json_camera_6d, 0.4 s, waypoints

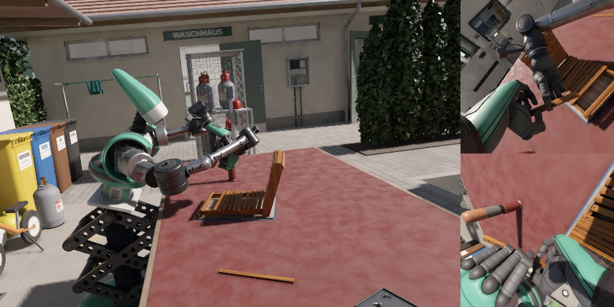R -57 18 1322, -83 -3 55, 27 85 45, 0, tips 18 36 106, 20 53 108, 7 45 63, -10 43 56, -21 41 51. L -35 2 1337, 11 97 21, -90 0 44, 6, tips 17 -31 107, 18 -62 108, 7 -44 74, -10 -40 66, -21 -39 59. Base. Camera 481, -9 -97 -22
{"right": {"position": [-0.057, 0.018, 1.322], "rotation": [0.485, -0.520, 0.703, 0.268, 0.854, 0.446], "gripper": 0.000, "thumb": [0.018, 0.036, 0.106], "index": [0.020, 0.053, 0.108], "middle": [0.007, 0.045, 0.063], "ring": [-0.010, 0.043, 0.056], "little": [-0.021, 0.041, 0.051]}, "left": {"position": [-0.035, 0.002, 1.337], "rotation": [-0.429, 0.239, -0.871, -0.897, 0.002, 0.442], "gripper": 0.006, "thumb": [0.017, -0.031, 0.107], "index": [0.018, -0.062, 0.108], "middle": [0.007, -0.044, 0.074], "ring": [-0.010, -0.040, 0.066], "little": [-0.021, -0.039, 0.059]}, "base": [0.000, 0.000, 0.000]}

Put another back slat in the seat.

{"right": {"position": [-0.057, 0.017, 1.322], "rotation": [0.485, -0.520, 0.703, 0.268, 0.854, 0.447], "gripper": 0.000, "thumb": [0.019, 0.040, 0.105], "index": [0.020, 0.048, 0.105], "middle": [0.007, 0.045, 0.063], "ring": [-0.010, 0.043, 0.056], "little": [-0.021, 0.041, 0.052]}, "left": {"position": [-0.035, 0.002, 1.336], "rotation": [-0.429, 0.239, -0.871, -0.897, 0.002, 0.442], "gripper": 0.000, "thumb": [0.018, -0.035, 0.107], "index": [0.019, -0.054, 0.108], "middle": [0.006, -0.044, 0.074], "ring": [-0.010, -0.040, 0.066], "little": [-0.021, -0.039, 0.059]}, "base": [0.000, 0.000, 0.000]}
